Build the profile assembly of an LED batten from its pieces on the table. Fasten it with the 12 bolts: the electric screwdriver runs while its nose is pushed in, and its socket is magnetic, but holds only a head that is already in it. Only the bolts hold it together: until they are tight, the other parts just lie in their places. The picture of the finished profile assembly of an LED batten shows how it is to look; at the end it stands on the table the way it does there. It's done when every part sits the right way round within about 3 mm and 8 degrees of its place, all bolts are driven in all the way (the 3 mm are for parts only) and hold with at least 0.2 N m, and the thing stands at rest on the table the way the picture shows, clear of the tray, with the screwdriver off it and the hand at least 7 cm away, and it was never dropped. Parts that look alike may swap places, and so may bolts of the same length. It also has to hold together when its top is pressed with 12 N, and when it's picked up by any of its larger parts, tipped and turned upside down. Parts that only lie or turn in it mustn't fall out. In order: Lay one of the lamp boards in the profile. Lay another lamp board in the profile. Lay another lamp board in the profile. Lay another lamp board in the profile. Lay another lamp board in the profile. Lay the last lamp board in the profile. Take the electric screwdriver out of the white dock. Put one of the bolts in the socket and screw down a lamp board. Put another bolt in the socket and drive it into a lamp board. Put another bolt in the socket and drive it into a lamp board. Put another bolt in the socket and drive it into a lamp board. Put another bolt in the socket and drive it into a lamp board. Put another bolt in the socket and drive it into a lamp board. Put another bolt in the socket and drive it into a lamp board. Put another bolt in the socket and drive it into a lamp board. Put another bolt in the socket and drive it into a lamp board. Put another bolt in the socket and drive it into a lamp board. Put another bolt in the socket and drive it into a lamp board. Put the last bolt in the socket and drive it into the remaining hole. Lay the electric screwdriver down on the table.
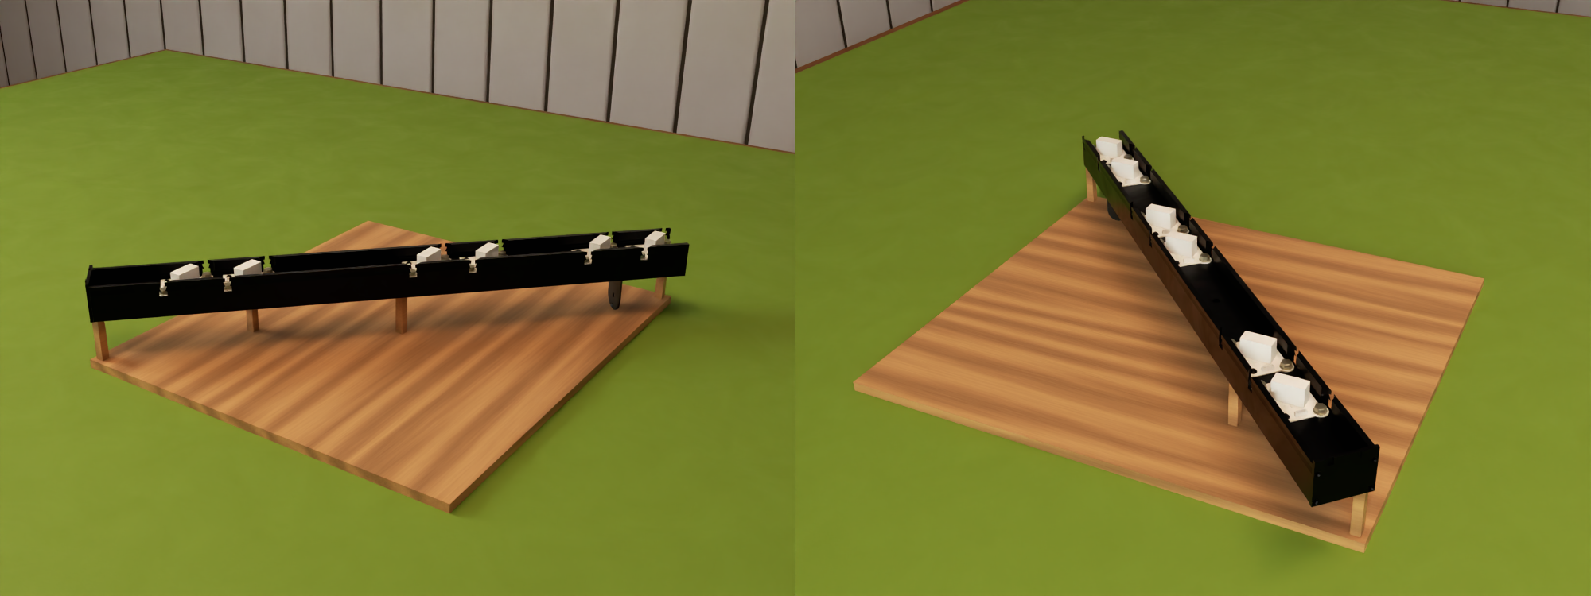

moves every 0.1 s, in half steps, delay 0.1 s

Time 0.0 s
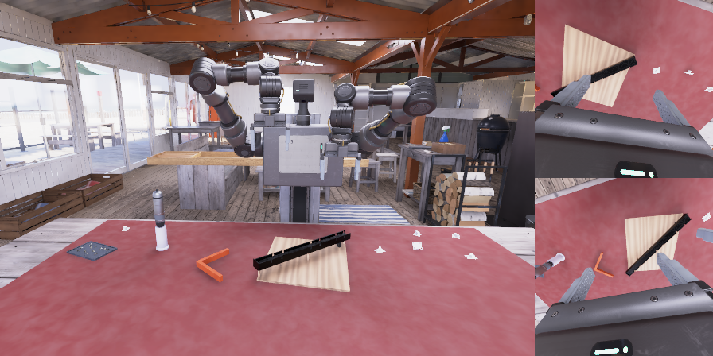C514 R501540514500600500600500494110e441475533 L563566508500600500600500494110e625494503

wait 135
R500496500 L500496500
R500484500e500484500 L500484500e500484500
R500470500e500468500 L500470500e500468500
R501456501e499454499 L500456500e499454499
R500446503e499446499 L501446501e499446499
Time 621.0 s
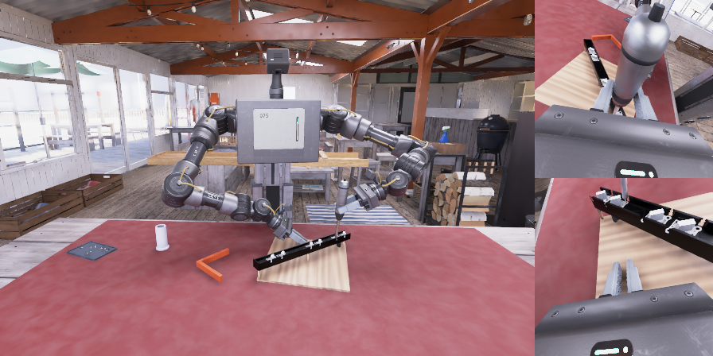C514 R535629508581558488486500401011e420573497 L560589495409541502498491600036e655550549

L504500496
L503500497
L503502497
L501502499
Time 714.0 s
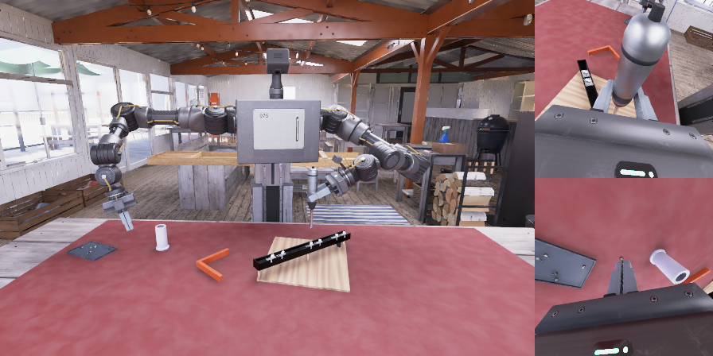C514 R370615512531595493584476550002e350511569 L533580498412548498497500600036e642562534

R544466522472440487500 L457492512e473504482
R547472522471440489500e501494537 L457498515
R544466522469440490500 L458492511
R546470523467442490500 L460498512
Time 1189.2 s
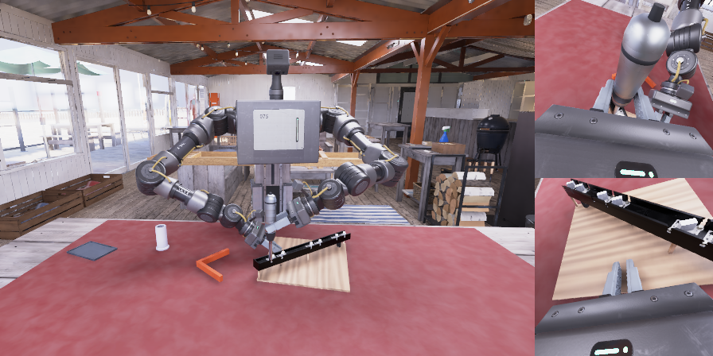C514 R510629492581558488485500401011e396563501 L498591459412547498498500600036e606555503

L500508500
hold
hold
hold
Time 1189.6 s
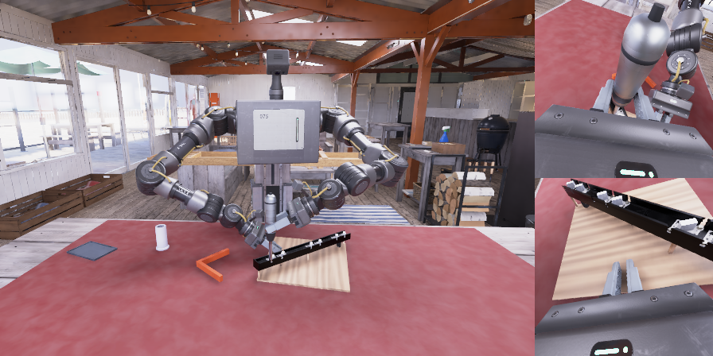C514 R510629492581558488485500401011e396563501 L498592459412547498498500600036e606555503

L501508499
hold
hold
L500508500
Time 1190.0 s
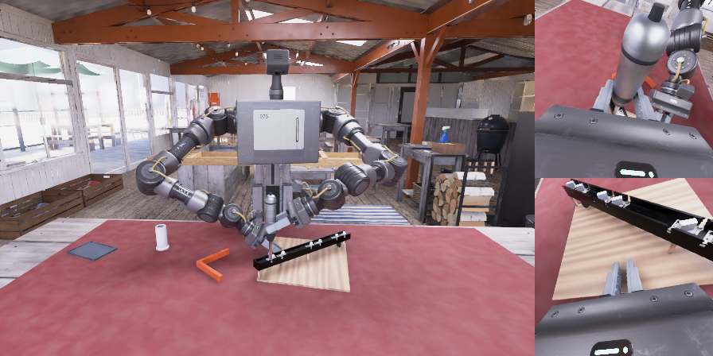C514 R510629492581558488485500401011e396563501 L498592459412547498498500600036e605555503

hold
hold
L501508499
hold
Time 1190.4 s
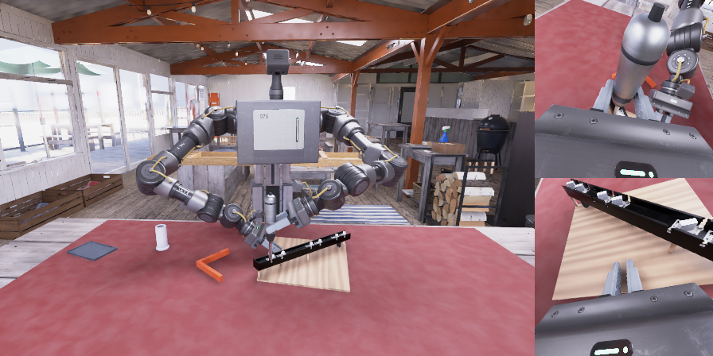C514 R510629492581558488485500401011e396563501 L498592459412547498498500600036e605556503

hold
L500508500
hold
Le506482495
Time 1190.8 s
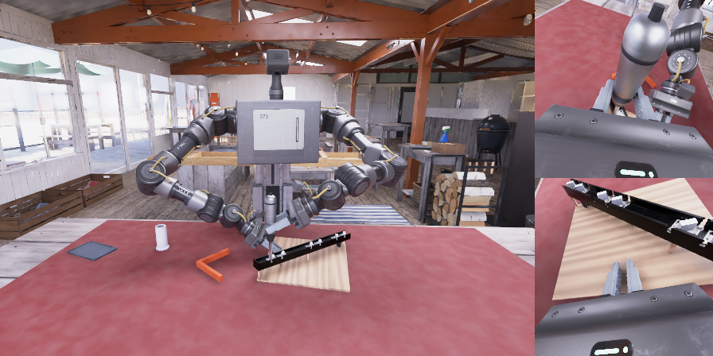C514 R510629492581558488485500401011e396563501 L498592459412547498498500600036e605556503

hold
hold
L500508500
hold
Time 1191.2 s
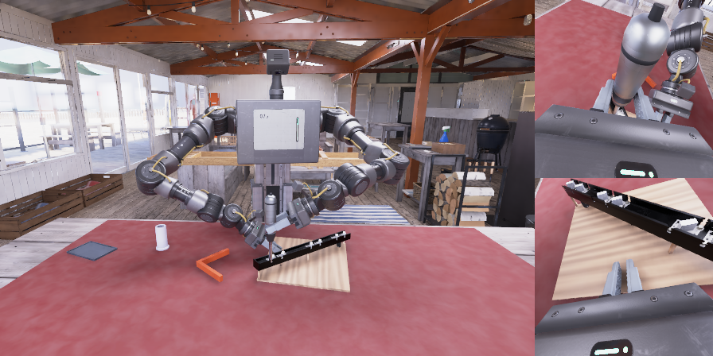C514 R510629492581558488485500401011e396563501 L498592459412547497497500600036e606553502

hold
L501508499
hold
hold
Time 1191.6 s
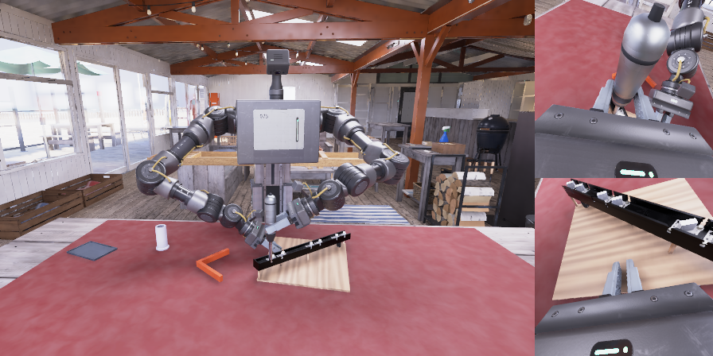C514 R510629492581558488485500401011e396563501 L498592459412547498498500600036e606553502

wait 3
L500504500
L501500499
L501498499
L501498499
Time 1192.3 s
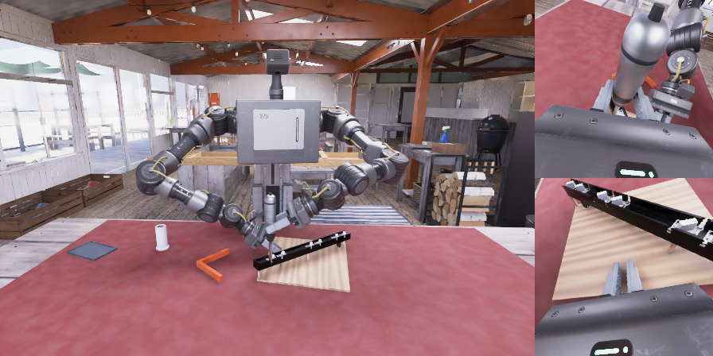C514 R510629492581557488485500401011e396563501 L498592459412547498498500600036e606553502

L501502499
L501506499
L501510499
L500512500
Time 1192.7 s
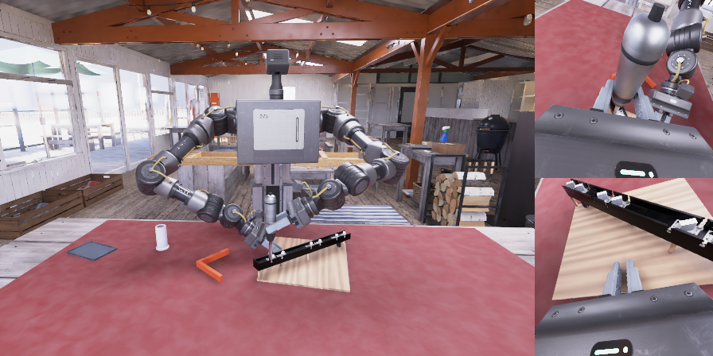C514 R510629492581558488485500401011e396563501 L498592459412547498498500600036e606553502

hold
hold
hold
hold
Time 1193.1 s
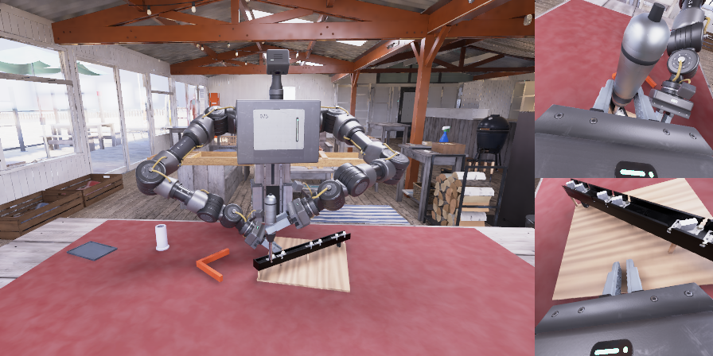C514 R510629492581558488485500401011e396563501 L498592459412547498497500600036e606553502

R497510500
hold
R497508500 L501502499
L501494499
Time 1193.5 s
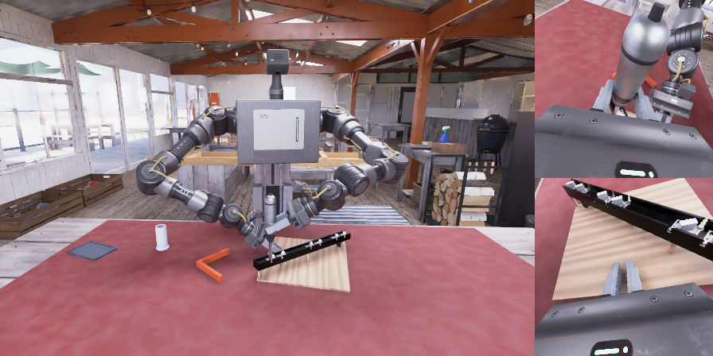C514 R510629492581557488485500401011e396563501 L498592459412547498497500600036e606553502

L501486499
L500482500
L500480500
L501486501
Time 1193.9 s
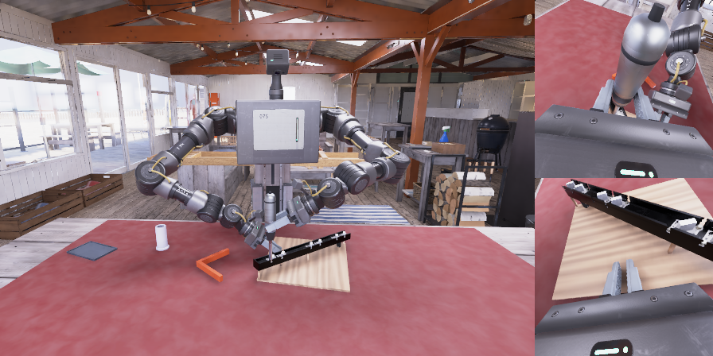C514 R510629492581557488485500401011e396563501 L498589459412548498497500600036e607552502

hold
hold
hold
hold
hold
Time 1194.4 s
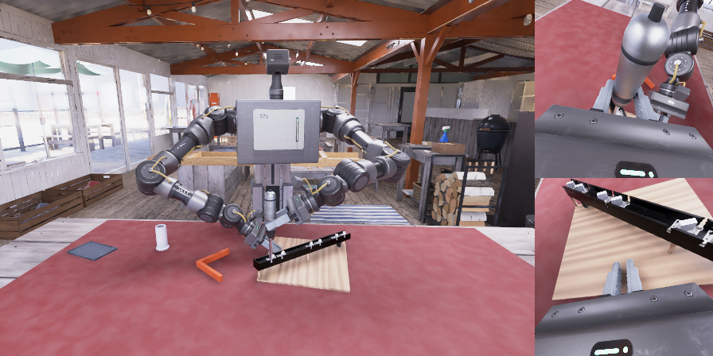C514 R510629492581557488485500401011e396563501 L498589459412548498498500600036e607551502

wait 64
R497506500 L501490499
R493500501 L503470500
R489490502 L508458500506496500500
R486478502 L520466504521484497500
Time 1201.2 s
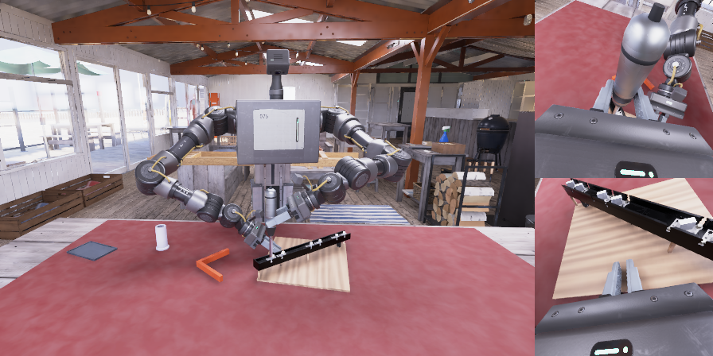C514 R509629492580558488485500401011e395562501 L499585459412548498497499600036e608549501

R486468502 L532482506537472493500
R480464502 L542502508546464491500
R473464503500500500505 L548514505549460491500
R465466500501502501500 L549518507551456491500
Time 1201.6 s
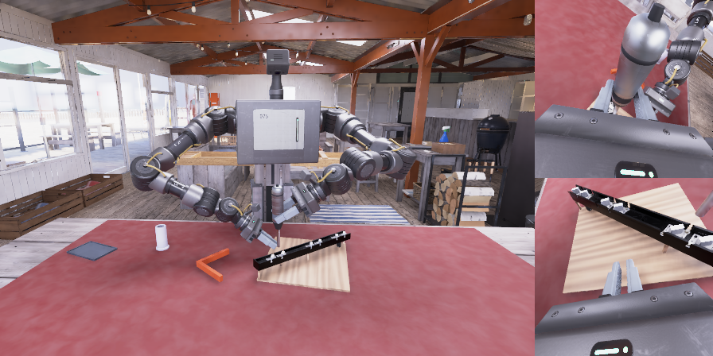C514 R505622492580558488485500401011e390557502 L506584460416554493473471592036e613549504

R458470498 L551518505550454493500
R451476496500504503500 L551518508548454494500
R448480496500504503504 L552518507547454495500
R448484496500504503500 L549518507547452495500
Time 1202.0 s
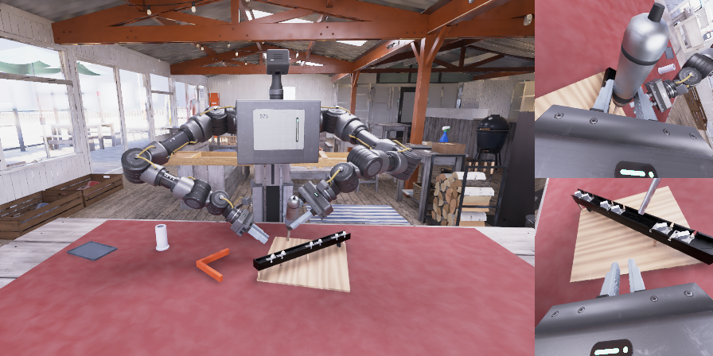C514 R495617492579560486482500402020e382551506 L517588461422562487446446564036e619551508

R448484496501504501503 L549520507545450497500
R446484495501504501500 L549520507543448496500
R445484496501506504503e462464526 L552518507543448496500
R446484497 L552518507541448498500
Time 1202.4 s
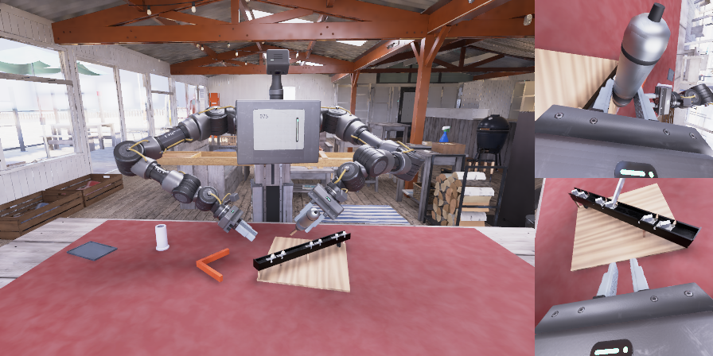C514 R483613491577562483479500402026e374545512 L528593462431570480427433516036e624552511

R448486496500504503503 L552518507541446501500
R445488496501504501500 L551518508540446502500
R445488496503506503503 L551516508537446502500
R446486497 L549516507535444500500
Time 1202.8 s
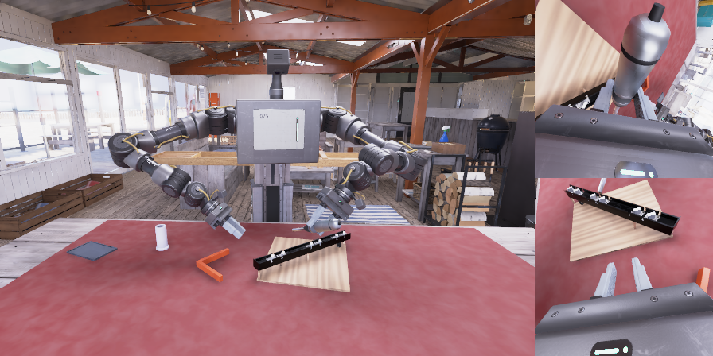C514 R473611490576563482476501403032e367539519 L537597463438575475429433476036e629553516

R448484496500504503503 L551518505534442502500
R445484496500504503500 L551518505534442505500
R446484495500506503503 L552518507531442504500
R445484496500506503500 L552518507529440506500
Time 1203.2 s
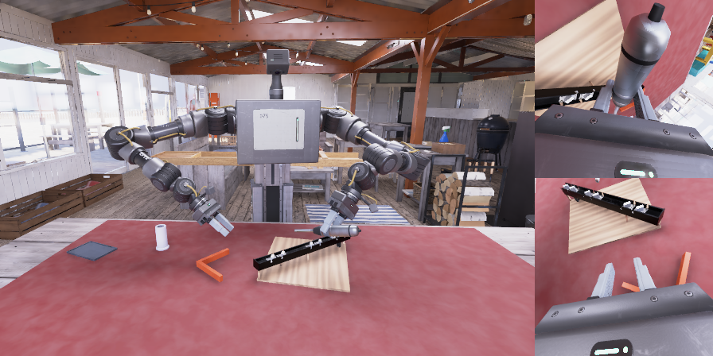C514 R463608489574564479473500404038e361533527 L547601464448580470449443436036e633554519

R446484497501504504503 L552516507528438507500
R445484496503504503500 L552516507528438507500
R446484495501504501503 L553518508525438507500
R446486495500504503500 L551518508524438508500
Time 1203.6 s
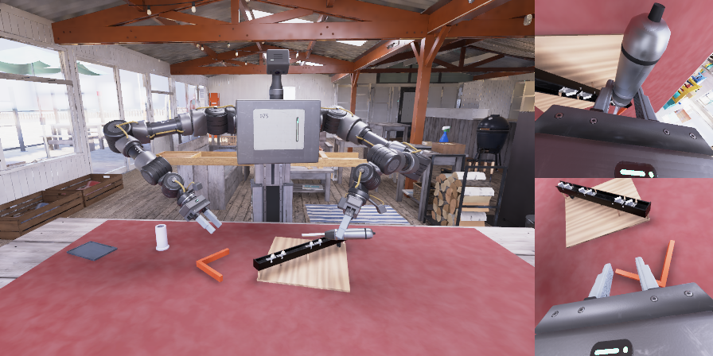C514 R452605488572566478470501405044e357528535 L558604466457584465485456412036e636555524

R446486495500504503503 L552518510522436510500
R446486495500506503500 L552514507521436511500
R446486495501506501503 L552514507519436509500e516494515
R445486496501504504500 L551514505518436511500e522480510
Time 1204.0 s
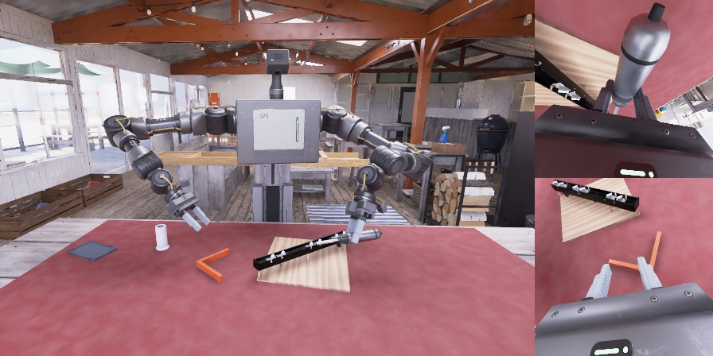C514 R441602487570567475466500406050e353524543 L568608467468586461529470409036e640555528

R446486495501504504503 L552516507515436511500
R448486496500504503500 L553516508514436512500e520490517
R452486498501504501500 L553516508512436513500
R455488498501504501500 L551516508509436513500
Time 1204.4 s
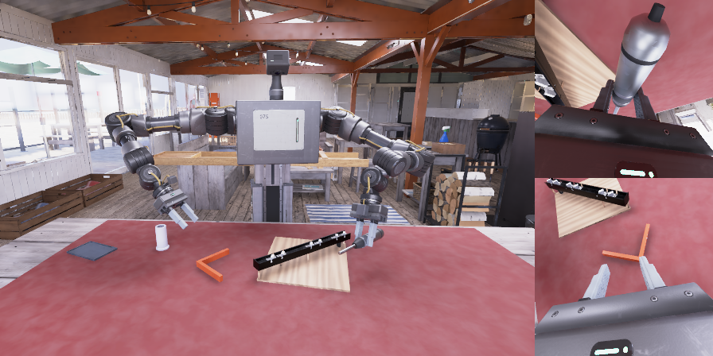C514 R431599486568569474464500407053e351521550 L578612468479588458568482429036e644553531

R459490497501504501504 L551516508508434515500
R465490497500504503500 L552516507505434514500
R470492500 L549518507505434514500
R475492499 L545522508502436514500
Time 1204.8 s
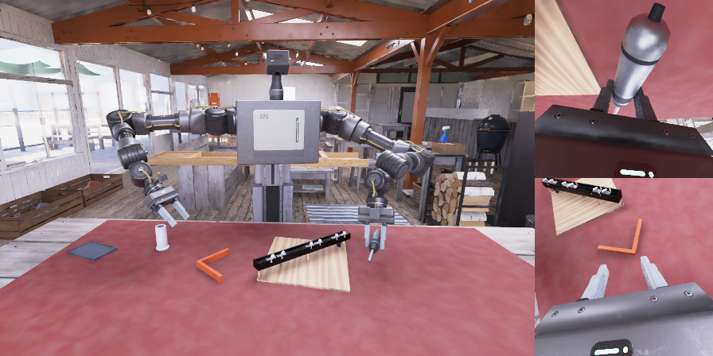C514 R423597486566570472461500408057e351519555 L590616469492589454596494471036e646555535

R482494498 L535526506501446513500
R485496498501502501500 L528538504500464508500
R489498499501502501505 L520544504501482504500
R492498500 L513540505
